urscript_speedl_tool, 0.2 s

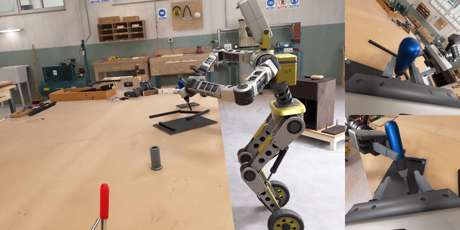R 81 351 1815, -47 51 -72, -84 0 55, 62. L 39 331 1750, -27 27 92, 84 -40 37, 35. Base. Camera 521, -2 26 97, 100 8 0

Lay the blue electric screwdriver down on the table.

speedl(in_tool([0.000, 0.002, -0.004, 0.00, 0.00, 0.00]), a=5) # right
rq_move(110) # right
speedl(in_tool([0.000, 0.000, 0.000, 0.00, 0.00, 0.00]), a=5) # left
rq_move(197) # left
set_base([0.000, 0.000, 0.00])
